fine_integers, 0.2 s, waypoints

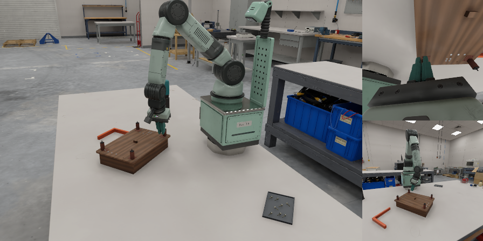R 322 -61 111, -19 -25 -95, 80 -60 0, 6. Camera 673 1123 659, -33 -87 -37, -94 35 1
32161,-6055,11066,26507,13300,-4286,610

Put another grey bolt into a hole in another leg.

31910,-6769,9198,26507,13300,-4286,10
